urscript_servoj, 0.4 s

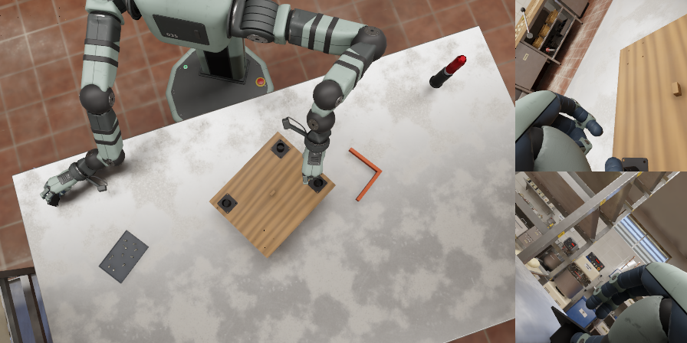R joints 86 -4 2 58 64 32 51, 660 -362 40, 51 -52 -68, 48 -48 73, 24, tips 13 20 104, 20 56 105, 5 57 105, -8 34 55. L joints 171 84 35 117 81 5 -53, 433 423 244, 1 0 -100, -99 -14 -1, 16, tips 14 -19 91, 14 -59 92, 6 -36 62, -8 -34 55. Torso joints 678. Base. Camera 645 330 1418, -15 -3 -99, -21 98 0
servoj([1.5072, -0.0779, 0.0350, 1.0155, 1.1180, 0.5657, 0.8926]) # right
rq_move(180) # right
set_thumb([0.013, 0.020, 0.104]) # right
set_index([0.020, 0.056, 0.105]) # right
set_middle([0.005, 0.057, 0.105]) # right
set_ring([-0.008, 0.034, 0.055]) # right
servoj([2.9875, 1.4609, 0.6117, 2.0371, 1.4076, 0.0924, -0.9230]) # left
rq_move(206) # left
set_thumb([0.014, -0.019, 0.091]) # left
set_index([0.014, -0.059, 0.092]) # left
set_middle([0.006, -0.036, 0.062]) # left
set_ring([-0.008, -0.034, 0.055]) # left
set_torso([0.678])
set_base([0.000, 0.000, 0.0000])

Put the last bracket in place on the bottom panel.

rq_move(216) # right
set_thumb([0.013, 0.026, 0.104]) # right
set_index([0.020, 0.049, 0.105]) # right
set_middle([0.005, 0.051, 0.105]) # right
set_base([0.000, 0.000, -0.0003])
